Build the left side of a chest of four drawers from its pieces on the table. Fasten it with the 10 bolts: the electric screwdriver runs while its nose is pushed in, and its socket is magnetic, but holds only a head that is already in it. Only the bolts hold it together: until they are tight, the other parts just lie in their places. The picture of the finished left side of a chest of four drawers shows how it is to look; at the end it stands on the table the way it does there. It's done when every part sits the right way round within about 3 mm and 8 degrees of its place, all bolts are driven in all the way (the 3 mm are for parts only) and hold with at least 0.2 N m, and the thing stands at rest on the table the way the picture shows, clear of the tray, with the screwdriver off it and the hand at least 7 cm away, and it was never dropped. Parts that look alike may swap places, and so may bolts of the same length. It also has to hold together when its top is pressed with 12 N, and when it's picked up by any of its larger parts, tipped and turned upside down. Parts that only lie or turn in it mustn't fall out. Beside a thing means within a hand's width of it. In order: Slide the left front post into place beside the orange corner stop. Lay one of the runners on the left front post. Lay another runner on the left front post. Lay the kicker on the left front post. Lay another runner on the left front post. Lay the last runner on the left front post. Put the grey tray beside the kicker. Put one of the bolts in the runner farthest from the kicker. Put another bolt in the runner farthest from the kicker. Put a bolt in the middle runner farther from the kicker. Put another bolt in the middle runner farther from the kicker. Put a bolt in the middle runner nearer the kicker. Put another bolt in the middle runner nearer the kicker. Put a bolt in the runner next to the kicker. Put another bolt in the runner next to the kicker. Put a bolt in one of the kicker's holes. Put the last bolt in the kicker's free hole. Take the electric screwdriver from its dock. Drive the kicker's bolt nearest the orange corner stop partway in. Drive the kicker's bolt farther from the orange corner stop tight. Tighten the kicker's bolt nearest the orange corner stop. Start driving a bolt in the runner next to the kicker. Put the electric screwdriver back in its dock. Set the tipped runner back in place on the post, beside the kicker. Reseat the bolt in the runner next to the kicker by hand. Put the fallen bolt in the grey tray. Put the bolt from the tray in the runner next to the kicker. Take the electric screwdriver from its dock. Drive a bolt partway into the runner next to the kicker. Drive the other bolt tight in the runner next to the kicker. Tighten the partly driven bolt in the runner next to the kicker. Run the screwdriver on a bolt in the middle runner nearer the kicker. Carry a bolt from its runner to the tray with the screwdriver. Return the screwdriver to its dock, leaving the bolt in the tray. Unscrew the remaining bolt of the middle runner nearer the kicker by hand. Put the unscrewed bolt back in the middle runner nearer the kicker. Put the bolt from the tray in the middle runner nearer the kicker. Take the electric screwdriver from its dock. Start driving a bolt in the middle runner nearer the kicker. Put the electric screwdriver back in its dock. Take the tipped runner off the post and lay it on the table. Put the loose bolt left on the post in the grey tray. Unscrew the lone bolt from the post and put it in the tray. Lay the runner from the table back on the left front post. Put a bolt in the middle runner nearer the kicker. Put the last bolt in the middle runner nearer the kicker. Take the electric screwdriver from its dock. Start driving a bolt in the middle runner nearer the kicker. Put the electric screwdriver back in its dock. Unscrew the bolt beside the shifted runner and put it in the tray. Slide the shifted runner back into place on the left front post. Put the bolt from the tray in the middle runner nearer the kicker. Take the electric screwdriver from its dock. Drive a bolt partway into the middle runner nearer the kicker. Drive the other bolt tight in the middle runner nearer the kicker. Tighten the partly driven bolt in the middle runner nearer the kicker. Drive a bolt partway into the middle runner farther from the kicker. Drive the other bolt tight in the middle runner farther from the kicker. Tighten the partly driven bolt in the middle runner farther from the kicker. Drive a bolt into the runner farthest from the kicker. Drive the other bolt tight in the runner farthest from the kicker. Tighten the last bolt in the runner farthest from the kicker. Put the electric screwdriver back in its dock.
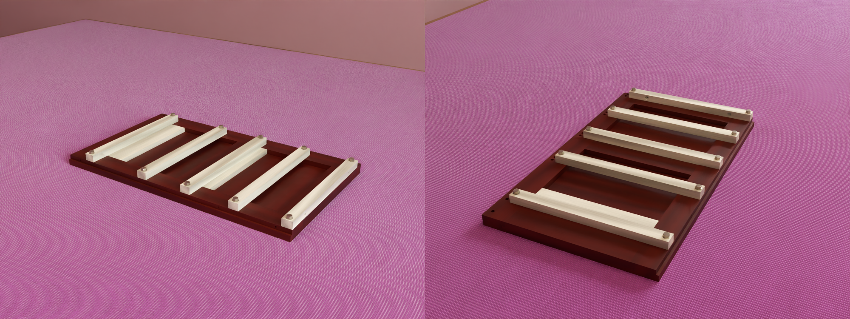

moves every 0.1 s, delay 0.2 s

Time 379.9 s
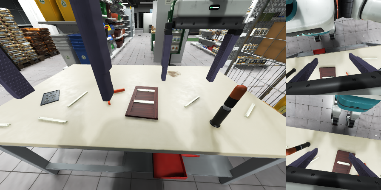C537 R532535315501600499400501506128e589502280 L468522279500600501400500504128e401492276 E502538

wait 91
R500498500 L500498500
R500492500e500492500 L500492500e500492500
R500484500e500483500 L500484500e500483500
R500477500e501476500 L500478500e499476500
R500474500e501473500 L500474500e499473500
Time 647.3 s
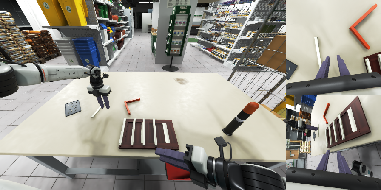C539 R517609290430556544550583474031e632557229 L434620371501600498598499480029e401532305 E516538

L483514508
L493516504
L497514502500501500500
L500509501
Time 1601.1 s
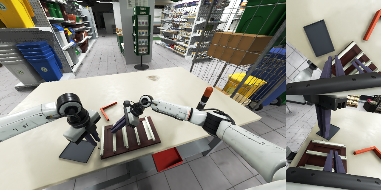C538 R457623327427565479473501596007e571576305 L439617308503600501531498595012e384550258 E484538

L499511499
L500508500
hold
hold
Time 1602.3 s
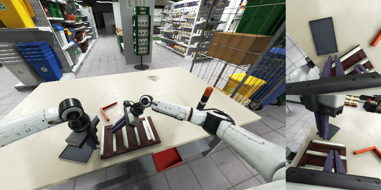C538 R457623327427565479473501596007e571576305 L439622306501600500519500598012e384552257 E484538

hold
hold
hold
hold
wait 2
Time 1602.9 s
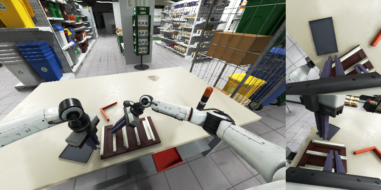C538 R457623327427565479473501596007e571576305 L439622306501600500519500598012e384552257 E484538

hold
hold
hold
hold
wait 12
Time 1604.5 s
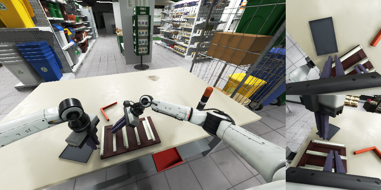C538 R457623327427565479473501596007e571576305 L439622306501600500519500598012e384552257 E484538

hold
hold
hold
hold
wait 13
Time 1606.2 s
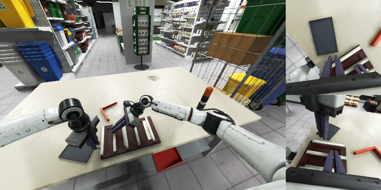C538 R457623327427565479473501596007e571576305 L439622306501600500519500598012e384552257 E484538

hold
hold
hold
hold
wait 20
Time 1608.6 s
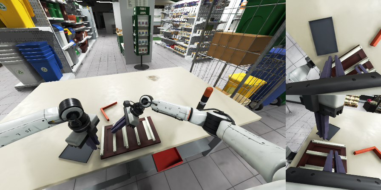C538 R457623327427565479473501596007e571576305 L439622306501600500519500598012e384552257 E484538

hold
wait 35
L500501500
L501504500499501500500
L501506501499502500500
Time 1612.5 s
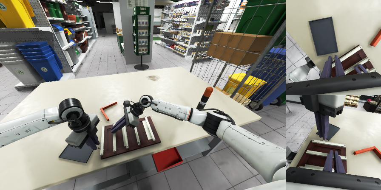C538 R457623327427565479473501596007e571576305 L439622306501600500519500598012e384552257 E484538

L500508501500502500500
L499508500
L499508500
L500507501
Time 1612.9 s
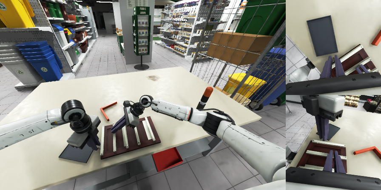C538 R457623327427565479473501596007e571576305 L439624306501600499522500598012e384553258 E484538

L500506501
L500505500
L500505500
L500504501
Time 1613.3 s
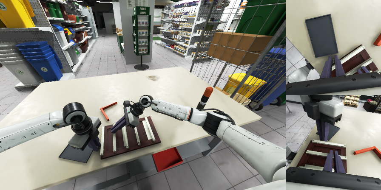C538 R457623327427565479473501596007e571576305 L439627307501600500522500598012e384554257 E484538

L500503501
hold
L500502501500500500488
hold
hold
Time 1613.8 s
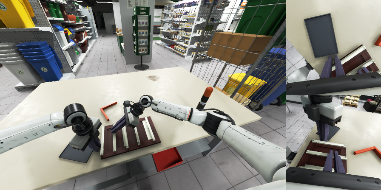C538 R457623327427565479473501596007e571576305 L439628307501600500521500598012e385555258 E484538

hold
hold
hold
hold
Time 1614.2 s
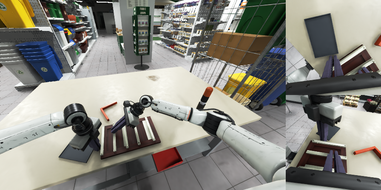C538 R457623327427565479473501596007e571576305 L439628307501600500522500598006e385555258 E484538

hold
hold
hold
hold
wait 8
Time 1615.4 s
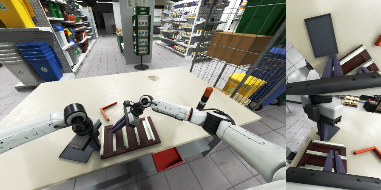C538 R457623327427565479473501596007e571576305 L439628307501600500521500598006e385555258 E484538

hold
hold
hold
hold
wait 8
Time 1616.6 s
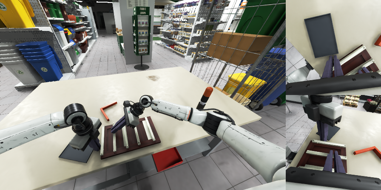C538 R457623327427565479473501596007e571576305 L439628307501600500521500598006e385555258 E484538

hold
hold
hold
hold
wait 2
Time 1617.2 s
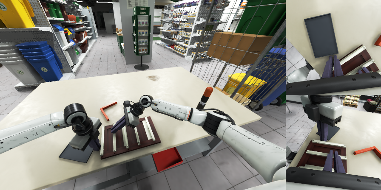C538 R457623327427565479473501596007e571576305 L439628307501600500521500598006e385555258 E484538

hold
hold
hold
hold
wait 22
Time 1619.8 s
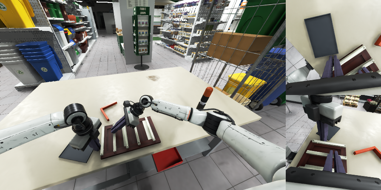C538 R457623327427565479473501596007e571576305 L439628307501600500521500598006e385555258 E484538

L500496500
L499489500
L494486500500503500500
L489489499499507500500
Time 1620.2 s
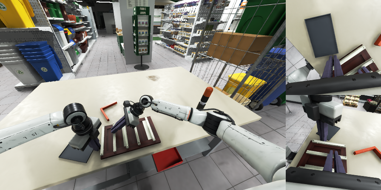C538 R457623327427565479473501596007e571576305 L439627306501600500522500598006e385555257 E484538

L482494499499511500500
L476498498500515500500
L473500497500516500500e486492483
L474501497500515500500
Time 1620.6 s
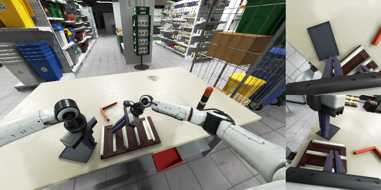C538 R457623327427565479473501596007e571576305 L433623306501600499534501594006e382552255 E484538

L481504498500511500500
L488508499500507500500
L494510500
L497510500500501500500
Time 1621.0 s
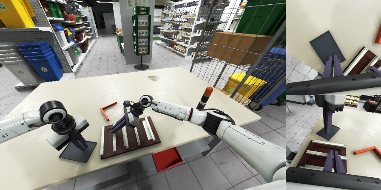C538 R457623327427565479473501596007e571576305 L423624306501600499552500586006e377550249 E484538

L499508500
L500505500
L500503500
hold
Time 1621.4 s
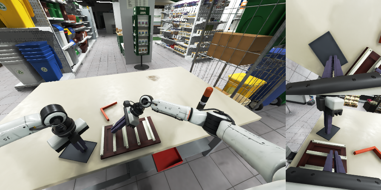C538 R457623327427565479473501596007e571576305 L422627305501600499553500585006e377551248 E484538

L500503500
L500503500500500500500
hold
hold
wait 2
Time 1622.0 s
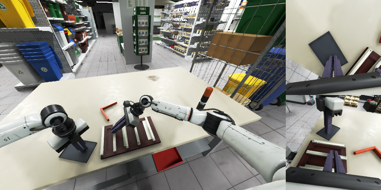C538 R457623327427565479473501596007e571576305 L422627306501600499553500585006e377551248 E484538

hold
hold
hold
hold
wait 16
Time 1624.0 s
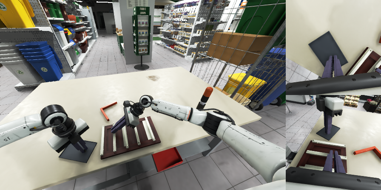C538 R457623327427565479473501596007e571576305 L422627306501600499553500585006e376551248 E484538

hold
hold
hold
hold
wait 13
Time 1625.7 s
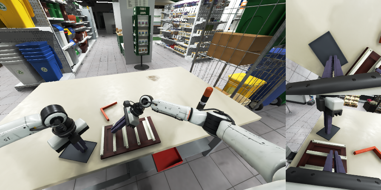C538 R457623327427565479473501596007e571576305 L422627306501600499553500585006e376551248 E484538

hold
hold
hold
hold
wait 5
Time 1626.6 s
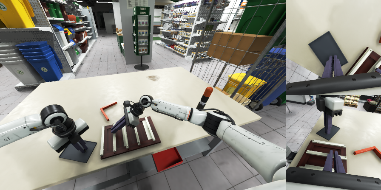C538 R457623327427565479473501596007e571576305 L422627306501600499553500585006e376551248 E484538

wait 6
E514500
E539500
E565500
E575500
E562500
hold
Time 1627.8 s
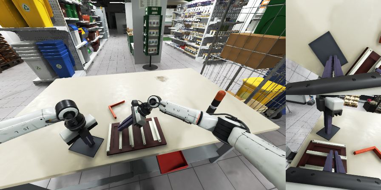C539 R468627330426565484480501598007e580581300 L431632311501600499559500581006e382556257 E492538

hold
hold
hold
hold
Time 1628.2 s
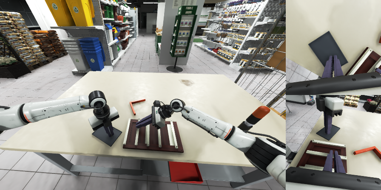C539 R497626337424565502503501600007e599579281 L457630327501600499577500564006e396554286 E504538

hold
hold
hold
hold
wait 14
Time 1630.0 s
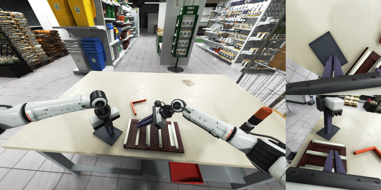C539 R498626337424565503504501600007e600579280 L458630328501600499577500563006e397554287 E504538

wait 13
L500502500
L500501500500500500514
L500501500500500500505
hold
hold
hold
hold
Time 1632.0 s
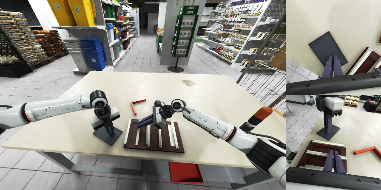C539 R498626337424565503504501600007e600579280 L459630328501600499577500563013e397554287 E504538

L500499501
L501492501499500499500
L501488500496501497500
L501491499491502495500
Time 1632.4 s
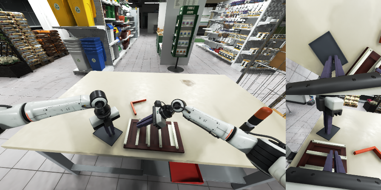C539 R498626337424565503504501600007e600579280 L458630328501600499577500563011e397554287 E504538

L501494498488502493500
L502495498486502491500
L502495498486502491500
L502494498486502491500
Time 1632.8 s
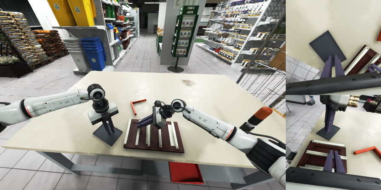C539 R498626337424565503504501600007e600579280 L459626327509598485579502561011e397553288 E504538

L502494498486503490500
L502494498486502490500
L501494498486502490500
L501493498487502490500
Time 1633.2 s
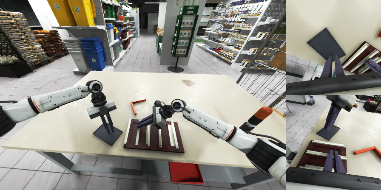C539 R498626337424565503504501600007e600579280 L459624327523591464581502558011e400555289 E504538

L501496498488502492500
L501502499491501494500
L501508499495501496500
L500511500
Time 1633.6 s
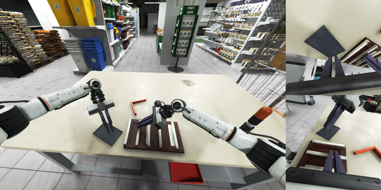C539 R498626337424565503504501600007e600579280 L460622326533578447583502555011e405558293 E504538

L499510501499500500500
hold
hold
hold
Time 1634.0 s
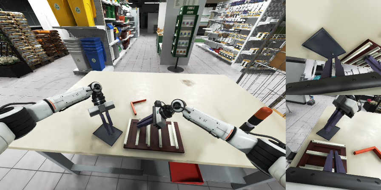C539 R498626337424565503504501600007e600579280 L460626326535575445584501555011e408561294 E504538

hold
hold
hold
hold
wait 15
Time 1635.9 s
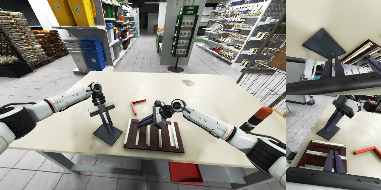C539 R498626337424565503504501600007e600579280 L460626326535576445584501555011e408561294 E504538

hold
hold
hold
hold
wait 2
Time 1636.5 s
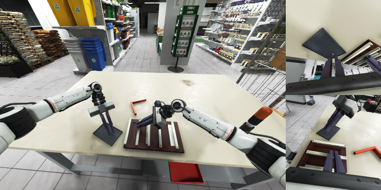C539 R498626337424565503504501600007e600579280 L460626326535576445584501555011e408561294 E504538

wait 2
L500502500
L500506500
L500509500
L500508500
L500505500
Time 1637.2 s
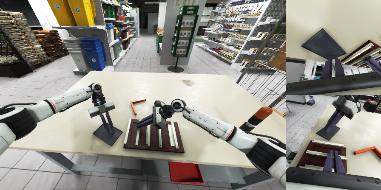C539 R498626337424565503504501600007e600579280 L460627326535576445584501555011e409561294 E504538

L500504501
L500504501
L500503501
L500502500
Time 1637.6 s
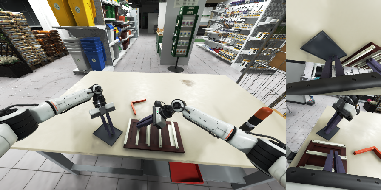C539 R498626337424565503504501600007e600579280 L460629326535576445584501555011e409562294 E504538

hold
L500502500500500500489
hold
hold
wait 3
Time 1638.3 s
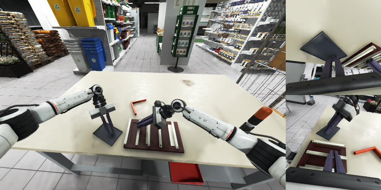C539 R498626337424565503504501600007e600579280 L460630326535576445584501555011e409562294 E504538

hold
hold
hold
hold
hold
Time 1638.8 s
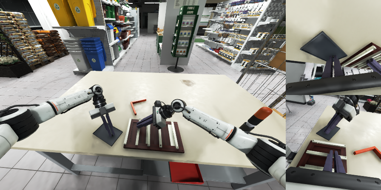C539 R498626337424565503504501600007e600579280 L460630326535575445584501555006e410563294 E504538

hold
hold
hold
hold
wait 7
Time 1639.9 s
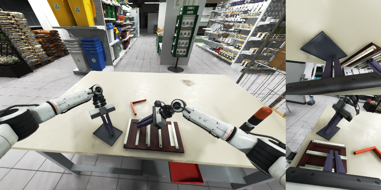C539 R498626337424565503504501600007e600579280 L460630326535575445584501555006e409563294 E504538

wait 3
L500498500
L500490500501501500500
L501482500502502499500
L504481499504504498500
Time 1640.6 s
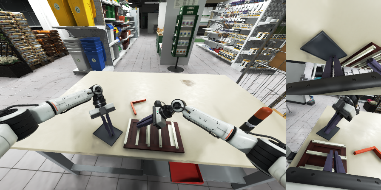C539 R498626337424565503504501600007e600579280 L460629326535576445584501555006e409562293 E504538

L507486498506506496500
L510493497509509493500
L512498496511511492500
L512500495512512492500
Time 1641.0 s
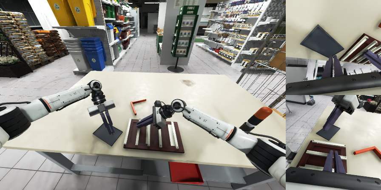C539 R498626337424565503504501600007e600579280 L462622325534579449587493548006e406559292 E504538

L513500495513512492500
L512499495513512493500
L512499496513512493500
L512499496513513493500
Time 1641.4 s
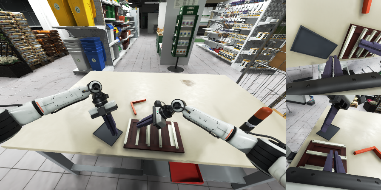C539 R498626337424565503504501600007e600579280 L468621323535584458593475528006e401559289 E504538

L512499496513513494500
L512499496513513495500
L513499496512513495500
L512499496512513496500
